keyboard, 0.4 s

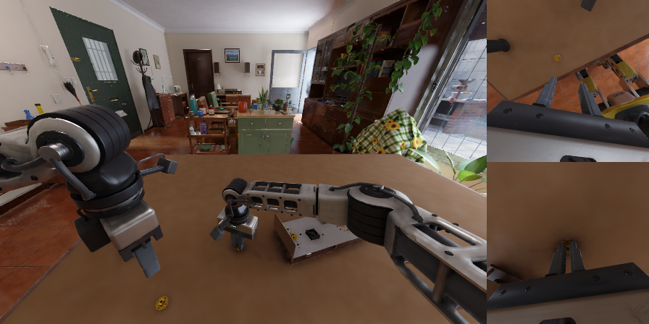R -17 479 344, 0 100 -1, -93 0 38, 10. L -165 265 167, 1 100 0, 77 0 -64, 43. Base. Head -1 27. Camera 494, 0 46 89, 100 0 0

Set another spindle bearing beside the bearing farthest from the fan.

R> r5 x10
